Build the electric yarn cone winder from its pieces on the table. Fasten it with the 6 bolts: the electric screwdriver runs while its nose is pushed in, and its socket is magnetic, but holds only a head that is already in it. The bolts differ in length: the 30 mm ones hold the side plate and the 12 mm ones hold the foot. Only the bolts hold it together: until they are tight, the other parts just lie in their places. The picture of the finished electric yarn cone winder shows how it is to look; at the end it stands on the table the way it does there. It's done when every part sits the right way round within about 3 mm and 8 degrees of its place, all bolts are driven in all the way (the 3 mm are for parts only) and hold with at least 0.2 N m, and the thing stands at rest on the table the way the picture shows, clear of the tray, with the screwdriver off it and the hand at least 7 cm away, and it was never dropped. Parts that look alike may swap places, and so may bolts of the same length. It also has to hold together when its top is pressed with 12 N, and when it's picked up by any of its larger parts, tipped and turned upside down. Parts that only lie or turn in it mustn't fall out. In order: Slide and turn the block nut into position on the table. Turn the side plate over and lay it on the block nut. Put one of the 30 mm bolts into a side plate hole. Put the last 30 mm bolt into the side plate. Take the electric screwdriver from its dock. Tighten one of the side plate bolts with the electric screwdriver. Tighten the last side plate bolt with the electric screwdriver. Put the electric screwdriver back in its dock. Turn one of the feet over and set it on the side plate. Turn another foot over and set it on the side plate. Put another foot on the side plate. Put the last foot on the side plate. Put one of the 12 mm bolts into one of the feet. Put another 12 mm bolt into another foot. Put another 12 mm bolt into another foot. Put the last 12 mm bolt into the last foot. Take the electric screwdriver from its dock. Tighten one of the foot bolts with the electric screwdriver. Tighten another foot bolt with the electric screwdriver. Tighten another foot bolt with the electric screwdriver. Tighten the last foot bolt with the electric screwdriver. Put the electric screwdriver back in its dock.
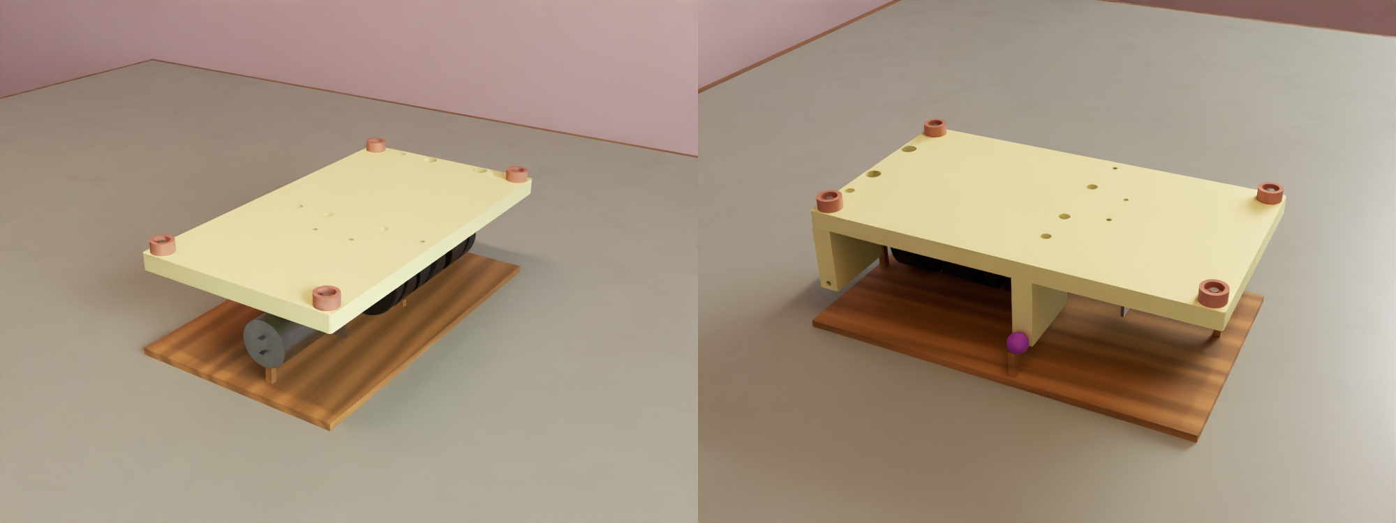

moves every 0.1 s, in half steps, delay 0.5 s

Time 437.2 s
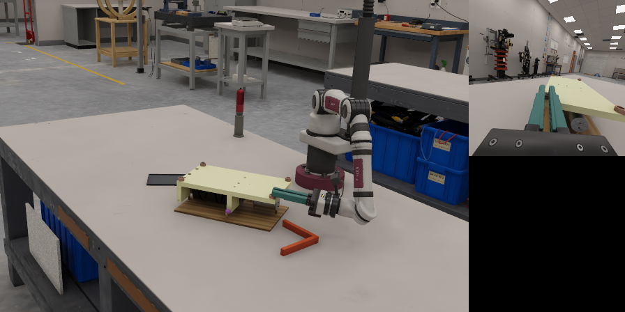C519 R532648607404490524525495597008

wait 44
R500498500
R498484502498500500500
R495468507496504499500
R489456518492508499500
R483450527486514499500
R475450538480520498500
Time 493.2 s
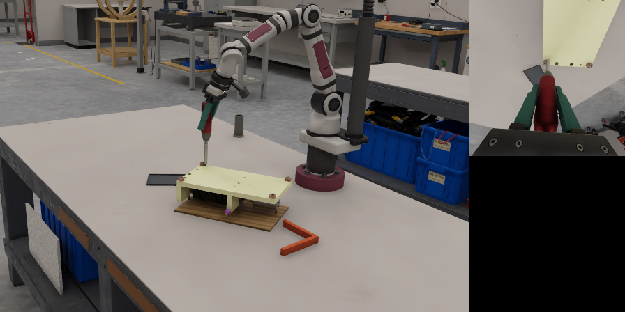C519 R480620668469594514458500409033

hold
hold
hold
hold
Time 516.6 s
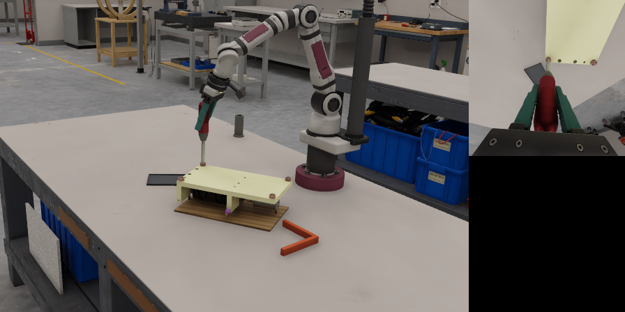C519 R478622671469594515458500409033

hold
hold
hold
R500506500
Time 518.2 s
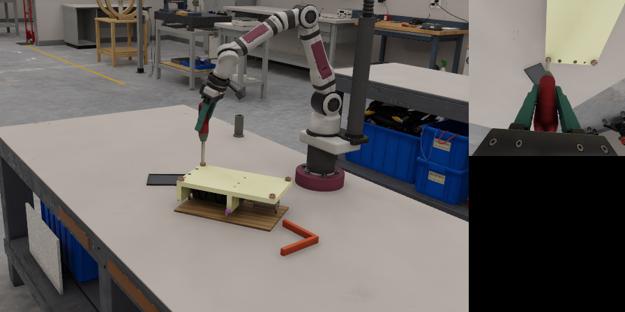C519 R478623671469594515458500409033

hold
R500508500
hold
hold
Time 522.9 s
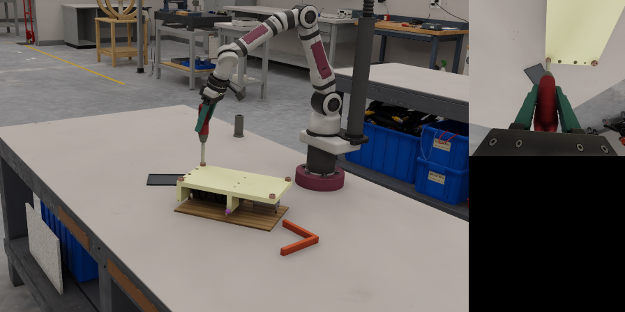C519 R478624671469594515458500409033

hold
hold
hold
hold
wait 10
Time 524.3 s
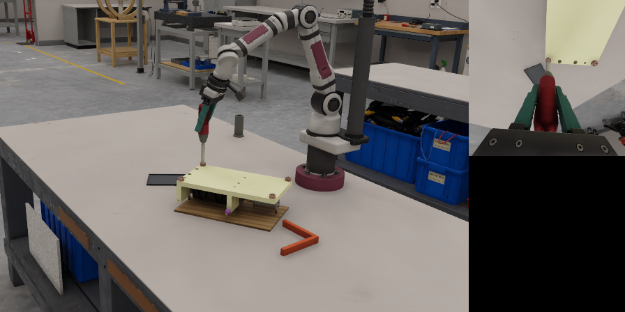C519 R478624671469594515458500409033

hold
hold
hold
hold
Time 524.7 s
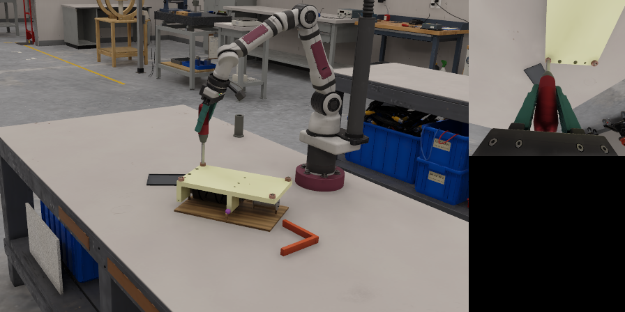C519 R478624671469594515458500409033

hold
R500506500
R500496500
R499484496
R494474487
R488462474
R481460458
R474462442
R466474431
R463486422
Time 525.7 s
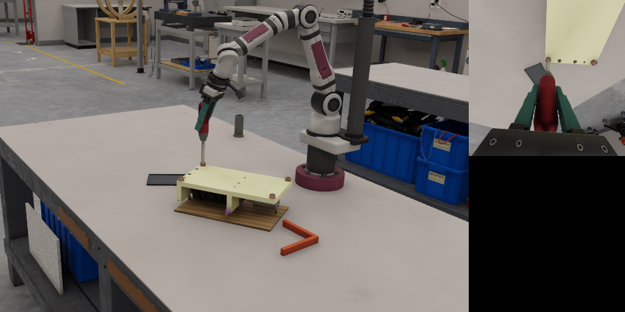C519 R477621670469594515458501409033

R464500420
R467508425
R471514436
R477516449
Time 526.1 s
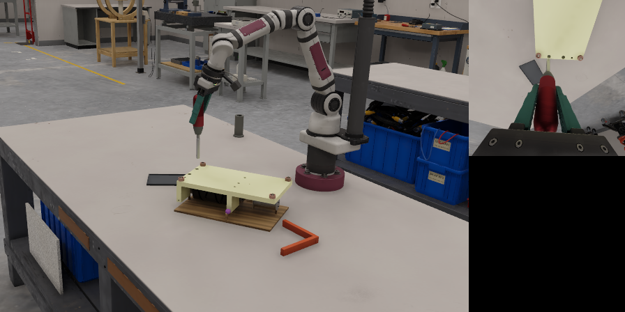C519 R472614659470594515457501410033

R487512471
hold
hold
hold
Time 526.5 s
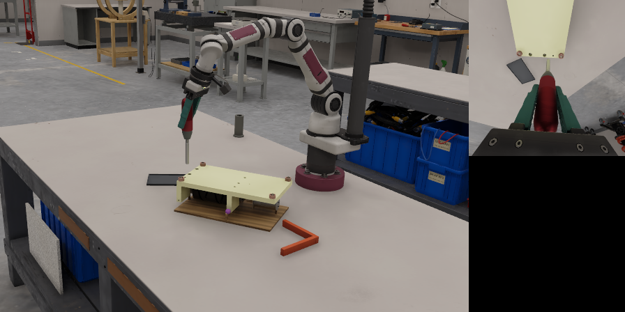C519 R465615644470594515457501410033

hold
hold
hold
hold
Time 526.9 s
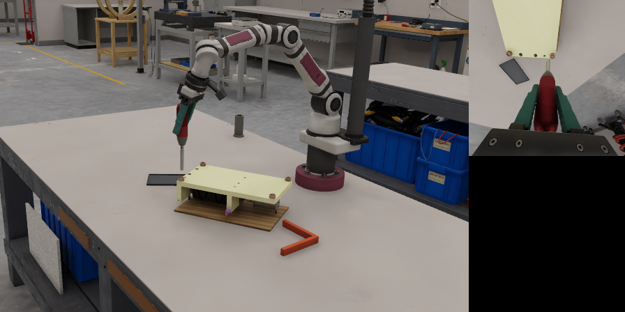C519 R463617640469594514458500409033

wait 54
R500500498
R499502494
R500506488
R501508486
R501510486
R500512490
R499510492
hold
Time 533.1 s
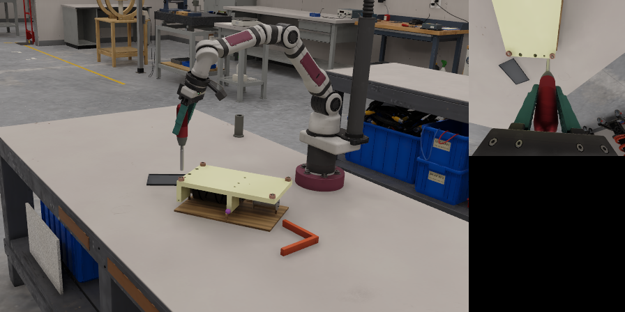C519 R463617639469594515458500409033

hold
R500498500
hold
hold
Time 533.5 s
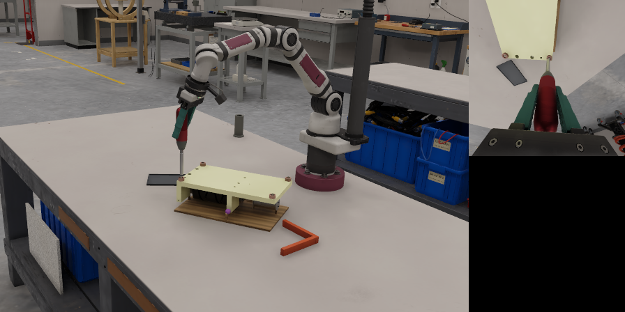C519 R463620637469594515458500409033

hold
R500500500
hold
R500502500
hold
R500502500
hold
R502502500
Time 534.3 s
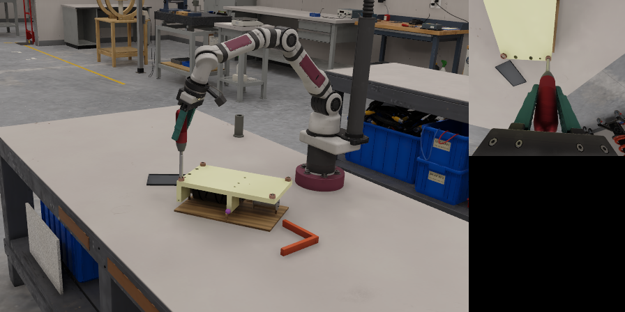C519 R463620636469594514458500409033

hold
R502500500
hold
R500500500
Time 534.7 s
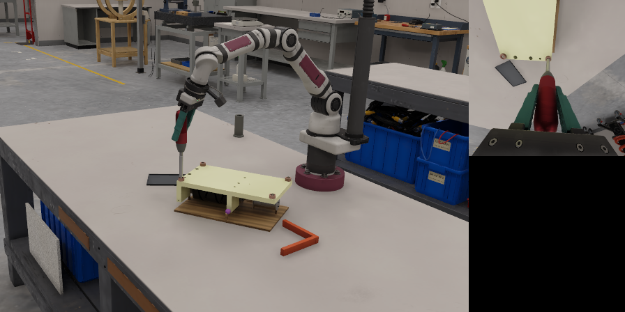C519 R463621636469594514458500409033

hold
hold
hold
hold
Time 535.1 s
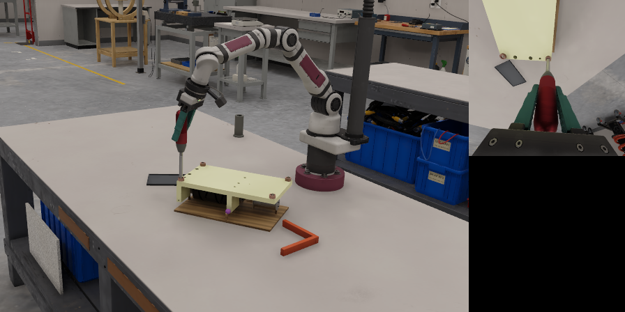C519 R463621636469594514458500409033

R502500500
hold
hold
R502502500
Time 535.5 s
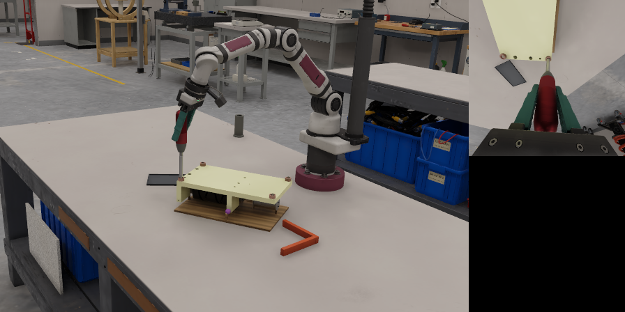C519 R463621636469594514458500409033

hold
hold
hold
hold
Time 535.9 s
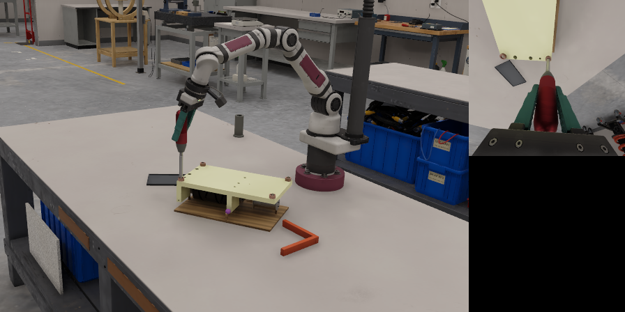C519 R463621636468594514458500409033

R502500500
hold
R504500499
hold
hold
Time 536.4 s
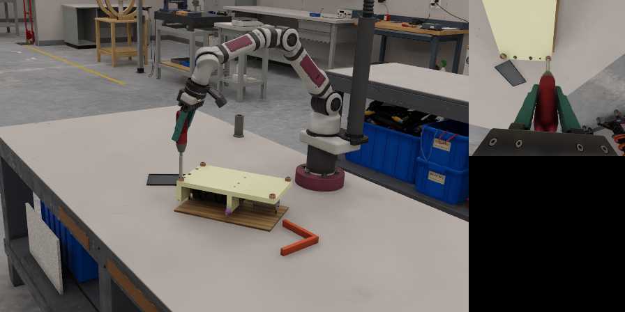C519 R463621636468594514458500409033

hold
R500502500
hold
hold
